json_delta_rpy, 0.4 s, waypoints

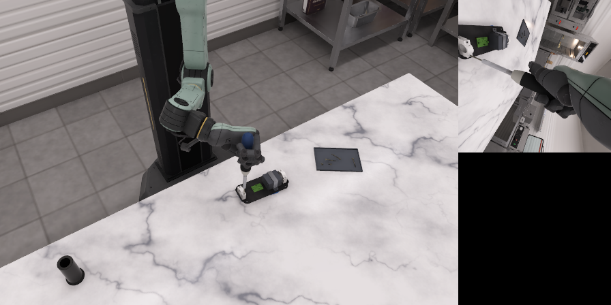R 549 -79 201, 94 -1 -34, -1 100 -4, 0, tips 78 115 95, 28 39 86, 7 37 71, -15 37 62. Camera 1016 -461 996, -55 34 -76, 53 85 0

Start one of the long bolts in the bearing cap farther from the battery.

{"arm": {"position": {"x": 0.0, "y": 0.0, "z": 1.9}, "thumb": {"thumb_x": 0.6, "thumb_y": -0.9, "thumb_z": 0.7}, "index": {"index_x": 0.3, "index_y": 0.2, "index_z": -4.6}, "middle": {"middle_x": -0.3, "middle_y": 3.1, "middle_z": -1.5}, "ring": {"ring_x": -1.1, "ring_y": 3.2, "ring_z": -2.8}}}
